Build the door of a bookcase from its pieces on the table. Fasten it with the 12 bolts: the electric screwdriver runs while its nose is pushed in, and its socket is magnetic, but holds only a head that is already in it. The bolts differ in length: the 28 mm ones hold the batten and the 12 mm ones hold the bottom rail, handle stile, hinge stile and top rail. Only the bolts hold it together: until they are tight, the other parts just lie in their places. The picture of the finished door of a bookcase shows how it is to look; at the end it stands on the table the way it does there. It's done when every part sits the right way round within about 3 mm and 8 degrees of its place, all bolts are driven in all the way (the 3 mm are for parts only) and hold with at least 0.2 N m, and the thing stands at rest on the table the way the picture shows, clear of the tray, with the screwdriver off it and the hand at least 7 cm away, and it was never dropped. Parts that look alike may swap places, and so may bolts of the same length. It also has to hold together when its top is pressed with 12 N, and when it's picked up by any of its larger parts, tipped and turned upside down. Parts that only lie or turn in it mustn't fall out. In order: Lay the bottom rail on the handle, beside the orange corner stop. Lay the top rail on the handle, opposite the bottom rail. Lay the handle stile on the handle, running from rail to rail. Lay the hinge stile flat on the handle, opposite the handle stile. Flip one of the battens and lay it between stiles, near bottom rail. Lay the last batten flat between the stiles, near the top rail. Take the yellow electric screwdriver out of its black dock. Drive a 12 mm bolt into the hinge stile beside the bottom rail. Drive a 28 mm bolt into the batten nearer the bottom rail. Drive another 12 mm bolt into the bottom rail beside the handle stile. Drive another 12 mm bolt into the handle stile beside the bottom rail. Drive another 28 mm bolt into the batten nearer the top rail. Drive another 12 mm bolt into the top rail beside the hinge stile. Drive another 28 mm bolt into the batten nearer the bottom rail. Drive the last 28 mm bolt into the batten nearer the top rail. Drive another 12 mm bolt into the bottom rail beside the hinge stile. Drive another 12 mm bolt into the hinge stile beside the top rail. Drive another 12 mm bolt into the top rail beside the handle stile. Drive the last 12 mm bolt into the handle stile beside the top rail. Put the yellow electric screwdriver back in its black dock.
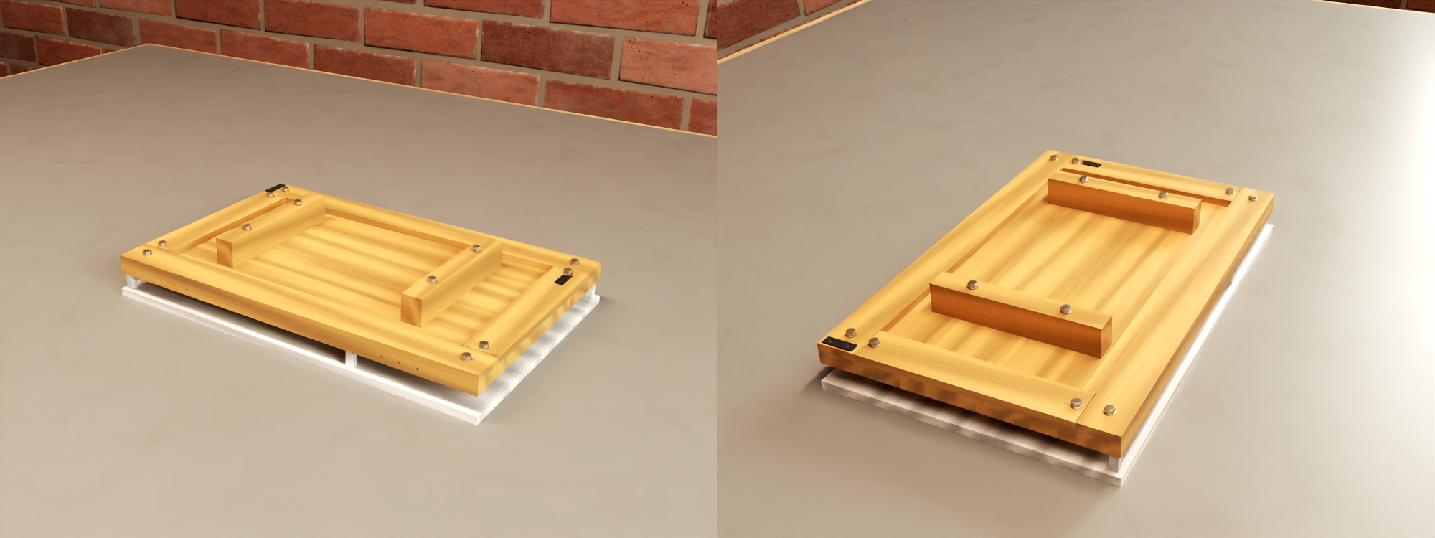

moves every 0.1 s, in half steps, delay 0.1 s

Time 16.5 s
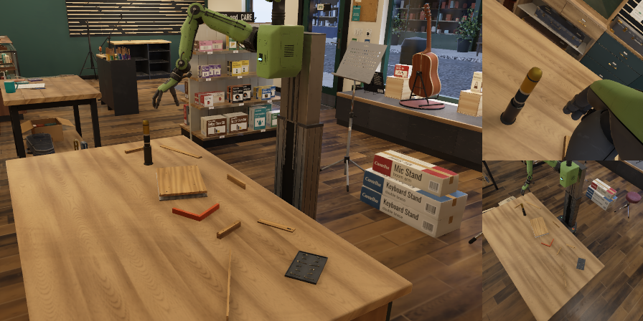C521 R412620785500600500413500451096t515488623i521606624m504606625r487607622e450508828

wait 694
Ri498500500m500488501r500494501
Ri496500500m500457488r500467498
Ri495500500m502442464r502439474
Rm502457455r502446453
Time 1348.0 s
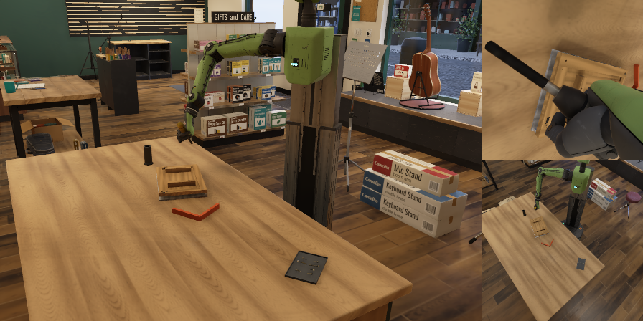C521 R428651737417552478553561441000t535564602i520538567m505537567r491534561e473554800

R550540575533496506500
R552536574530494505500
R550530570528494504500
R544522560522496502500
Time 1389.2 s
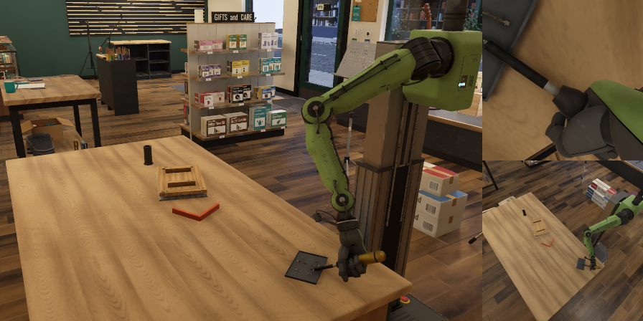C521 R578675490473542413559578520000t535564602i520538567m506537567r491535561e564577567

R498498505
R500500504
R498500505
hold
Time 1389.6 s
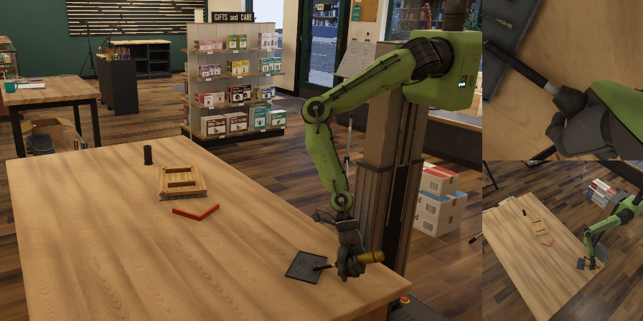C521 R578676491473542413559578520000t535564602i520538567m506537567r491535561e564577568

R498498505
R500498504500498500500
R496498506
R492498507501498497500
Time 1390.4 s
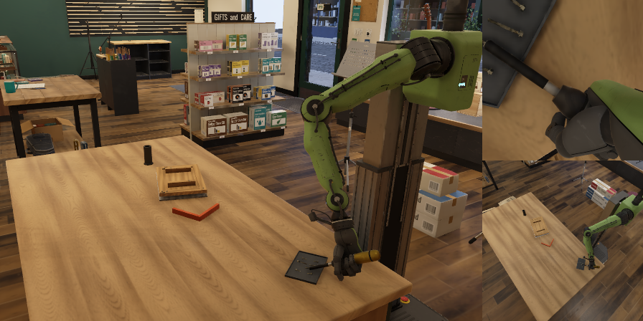C521 R576676492475543413559578521000t535564602i520538567m505537567r490535561e563576568

R489498509501498497500
R489498509501498497500
R489498509
R490498508
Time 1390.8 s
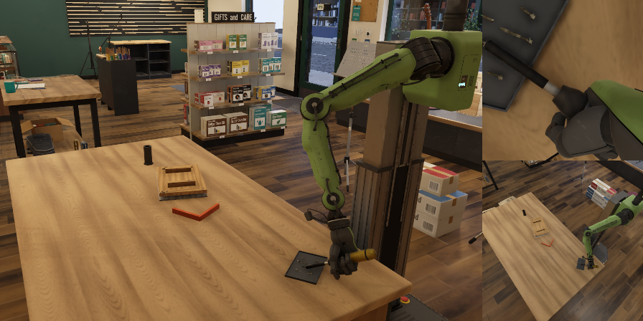C521 R573676494476544414559577523000t535564602i520538567m505537567r490535561e562574567

R490498508501500497500
R490498508
R492500506502498499500
Rr499507493
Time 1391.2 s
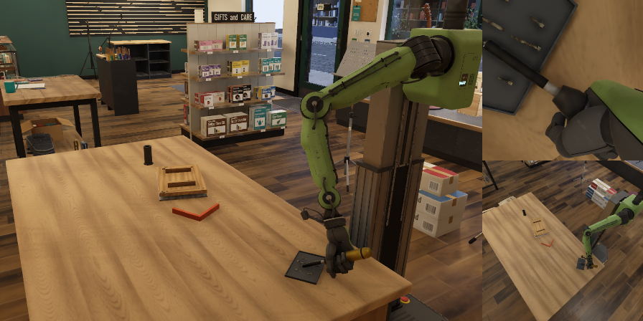C521 R571676495476545414560577523000t535564602i520538567m505537567r490535561e563573568

hold
hold
hold
hold
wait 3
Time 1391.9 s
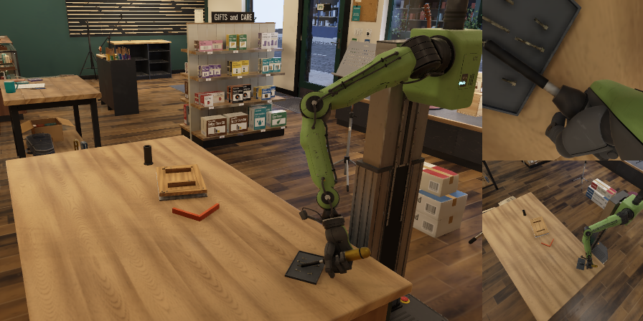C521 R570676496477545414560577524000t535564602i520538567m505537567r490534560e563573568

hold
hold
Rr500508493
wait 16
Ri501509491
hold
hold
hold
hold
hold
hold
hold
hold
hold
hold
Rr499507494
hold
hold
hold
hold
hold
hold
hold
hold
hold
hold
hold
hold
hold
Rm499508494r499507493
hold
hold
hold
Rm500508494
Rr500507493
hold
hold
hold
Rm500508494
hold
hold
hold
hold
hold
Rm501508494
hold
hold
Rm500508494
hold
hold
hold
hold
hold
Rm499508494
hold
hold
hold
hold
hold
hold
Rm500508494
R501500502
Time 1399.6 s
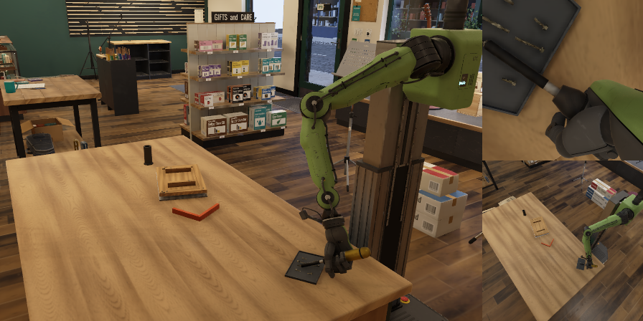C521 R570676496477545414560577524000t535564602i520538567m505537567r491534560e562573568

R502498506501496497500
R501498508501492497500
R499498509501492497500
R497500508
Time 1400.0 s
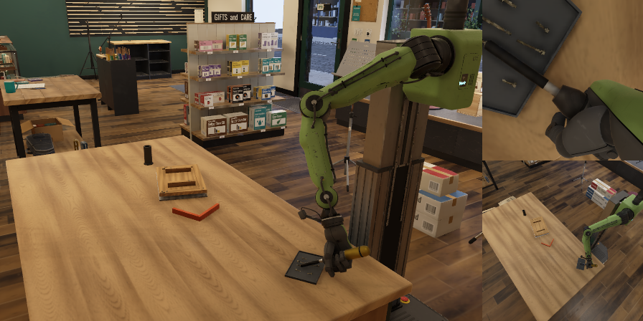C521 R571676497480545413559576526000t535564602i520538567m505537567r491534560e562573568

R494500507502498499500
R492500506502498499500
R490500506
R492500506501498497500
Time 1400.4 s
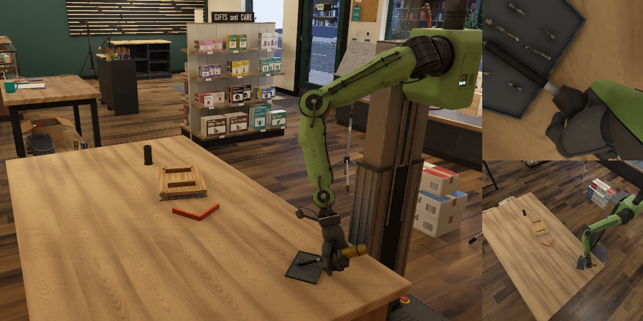C521 R569676498482545413559576527000t535564602i520538567m505537567r491534560e562572568

R496498506501496497500
R500498504
R499500503
Rr499508494
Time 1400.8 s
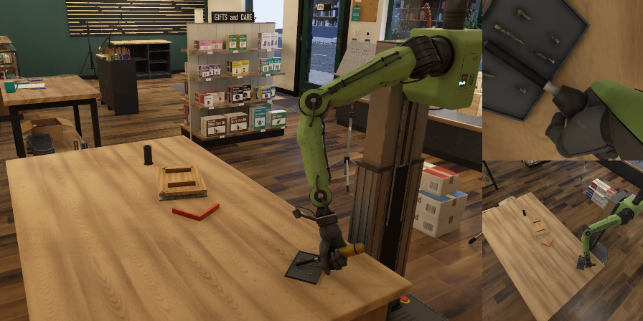C521 R568676499483546413559576528000t535564602i520538567m505537567r491534560e561571568

R499500503
hold
R499498503502498499500
R499496503i501508490m501508494
R498496501
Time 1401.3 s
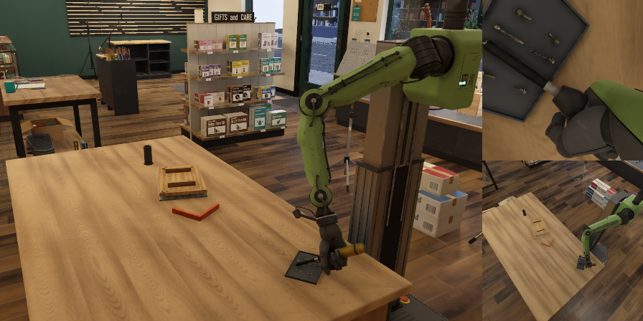C521 R568676499483546413559576529000t535564602i520539567m505537567r490535561e561571568

R498496501504498498500
R498494501
Rr500508493
R501492502
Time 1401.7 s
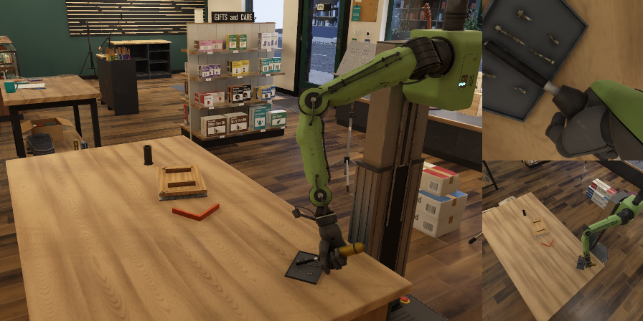C521 R568676499484547413559575530000t535564602i520538567m506537567r490535561e560570567

R503490503502498499500m499508494
R507486501504498498500
R508482499507496497500
R507476497509494496500
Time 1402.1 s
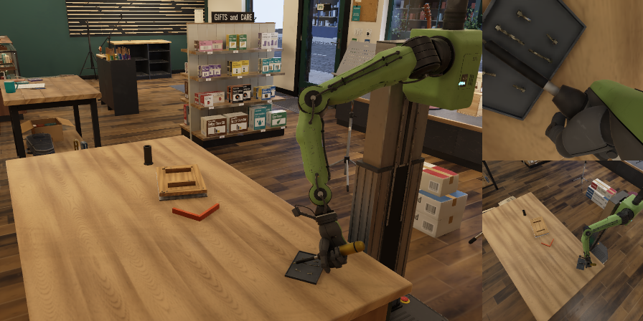C521 R569674499485548414559574531000t535564602i520538567m505537567r491535560e560568566

R508478499511494495500
R506486500507496497500m500508493
hold
hold
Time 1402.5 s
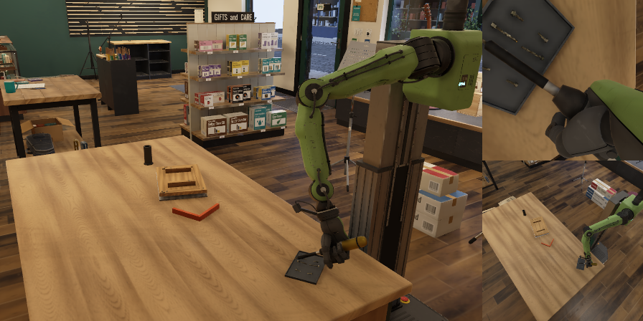C521 R570671499489553416560571537000t535564602i520538567m505537567r491535560e558562561

hold
hold
Rm500508494r499508494
hold
hold
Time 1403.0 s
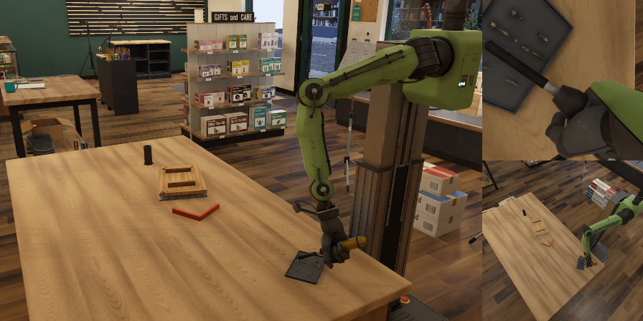C521 R570671499489553416560571537000t535564602i520538567m506537567r491535560e558562561

hold
hold
hold
hold
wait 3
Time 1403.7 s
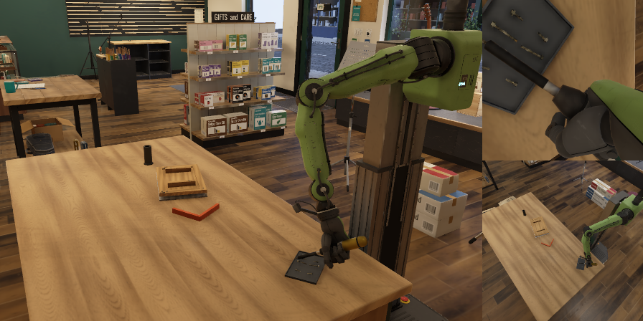C521 R570671499489553416560571537000t535564602i520538567m506537567r491535561e558562561

hold
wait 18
Ri500509491
hold
hold
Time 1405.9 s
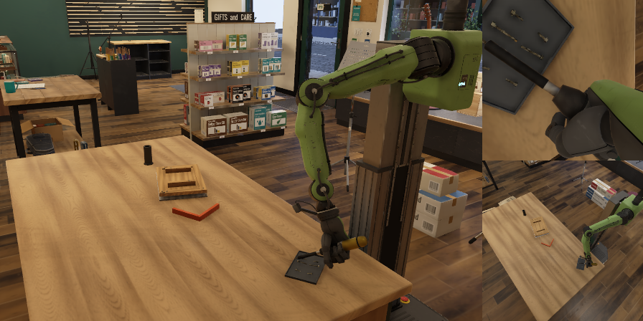C521 R570671499489553416560571537000t535564602i520538567m506537567r491535561e558562561

Rr499507493
hold
hold
hold
hold
Ri501508490
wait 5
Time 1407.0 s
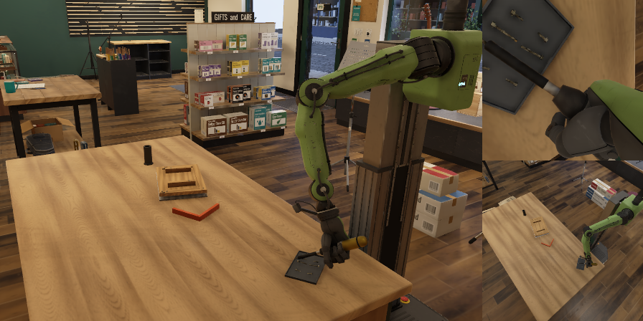C521 R570671499489553416560571537000t535564602i520538567m505537567r490534560e558562561

hold
Ri501508491
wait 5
R502496499501498497500
R507488491500494494500
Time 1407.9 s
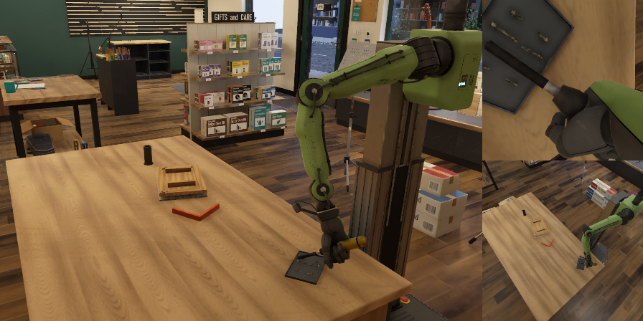C521 R570671499490553416560571538000t535564602i520538567m506537567r490534560e558562561

R515480479499490487500r500508494
R524470469501484480500
R529464464503480475500
R531458466504478472500
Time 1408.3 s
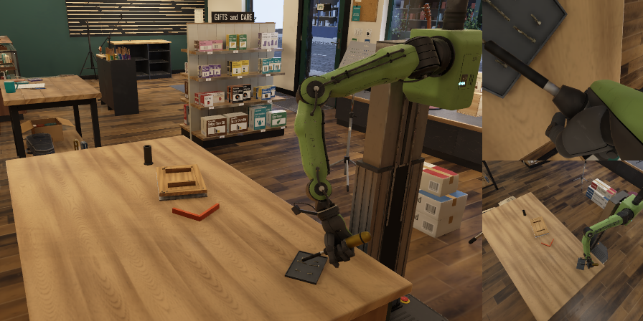C521 R574667494503553415563565542000t535564602i520538567m506537567r491535561e558560557

R535454468504478472500
R536448472505480470500
R535446475505480470500m499508494
R534444477504482468500i502508491
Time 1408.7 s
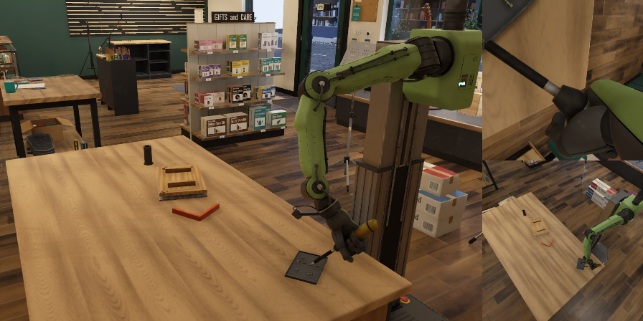C521 R582657487526553419568549554000t535564602i520538567m505537567r491535561e558555548

R537444478503484466500
R539442480501486465500m500508494
R539444480499490466500
R540448477494494466500
